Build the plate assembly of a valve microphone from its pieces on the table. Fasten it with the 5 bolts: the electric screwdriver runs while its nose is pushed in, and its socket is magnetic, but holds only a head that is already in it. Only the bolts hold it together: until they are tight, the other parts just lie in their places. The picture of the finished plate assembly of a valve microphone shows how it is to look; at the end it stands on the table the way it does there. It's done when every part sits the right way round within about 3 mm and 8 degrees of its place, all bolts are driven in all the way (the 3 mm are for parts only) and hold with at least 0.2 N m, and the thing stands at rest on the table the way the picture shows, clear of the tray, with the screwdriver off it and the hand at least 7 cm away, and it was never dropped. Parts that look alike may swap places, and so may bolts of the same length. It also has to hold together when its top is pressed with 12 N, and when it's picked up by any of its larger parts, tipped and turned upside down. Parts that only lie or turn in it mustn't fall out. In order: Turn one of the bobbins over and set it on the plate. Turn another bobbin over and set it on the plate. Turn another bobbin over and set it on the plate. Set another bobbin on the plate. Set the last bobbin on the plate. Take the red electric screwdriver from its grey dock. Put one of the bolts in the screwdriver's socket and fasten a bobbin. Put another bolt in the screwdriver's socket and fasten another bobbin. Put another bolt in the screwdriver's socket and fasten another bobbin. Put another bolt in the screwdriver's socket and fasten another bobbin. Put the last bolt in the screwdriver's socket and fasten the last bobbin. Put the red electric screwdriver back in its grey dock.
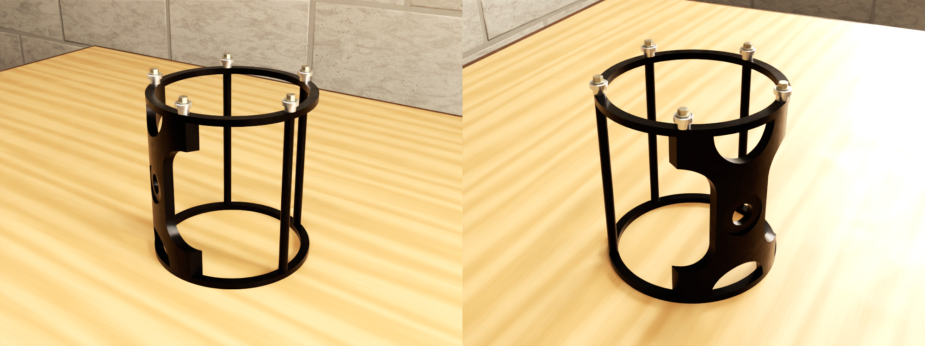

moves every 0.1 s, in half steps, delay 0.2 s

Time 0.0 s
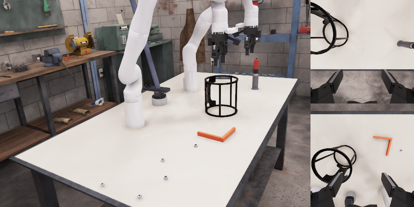C519 R576567578500600499446499416085e498472564 L629568638500600499554501584085e602478711

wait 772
R497504495500502500496 L495500496497496502496
R491512489 L488498491494486506500
R483524475500506500485 L473494481486472512485
R474538459500510500500 L454492469478456522500
R467548443500514500488 L442490460473444529488
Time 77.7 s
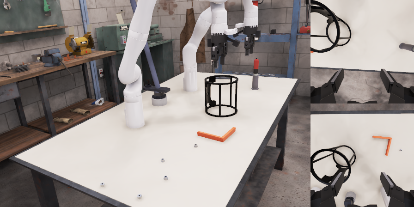C519 R574570575500600499444499417069e497472564 L626567635496600494545507589069e601477712

R463552436500516500500 L435488455473438537500
R460552435500516500488 L434486453473436541488
R462552439502514499500 L434488453476438546500
R462552439502514499489 L436488454478442550489
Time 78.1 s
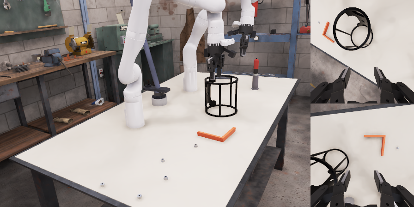C519 R566581562499600499435499424042e492471561 L613565626480593470498530595042e597474719

R461554437500514500500 L437488455480444553500
R460554438497516499497 L437488458482446557497e521510541
R461554440499516498500 L435488459487452561500e541522543
R462552446500514500500 L436486461488456563500e559532542
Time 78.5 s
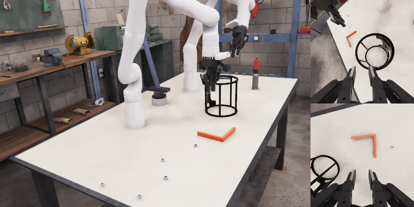C519 R558592548499600499427499431027e490472557 L600562616465577446448532579026e596474726

R463554443500514500500 L435486459489460564500e572544541
R465554444499514498500 L439486462491462565500e592560539
R464554442500514500500 L440486463494468566500
R468546449500512500500 L445486465495474563500
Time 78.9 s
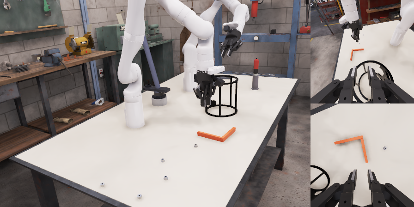C519 R550604536500600499420499440026e490474551 L586560607454554430418504557026e611483733

R469542451500512500500 L448488466494478561500
R474536459499510498500 L458492471496484553500
R481530467497508499500 L467494480498490540500
R485522474498506501500 L471492482497494534500
